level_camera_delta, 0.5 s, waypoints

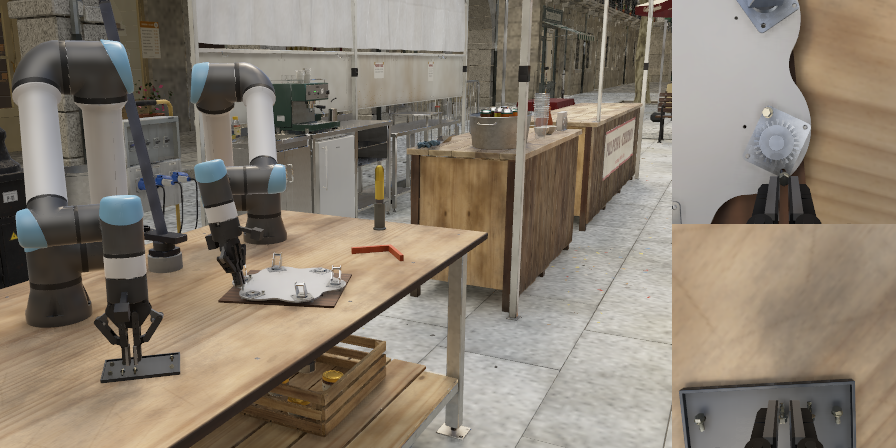R -400 523 1207, 1 100 -9, -99 0 -17, 8. L -256 511 1636, 21 98 -6, -27 0 -96, 6. Camera 576, 0 23 97, 100 2 0

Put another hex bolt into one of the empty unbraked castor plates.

R501517501500496500501 L499509501496500500494
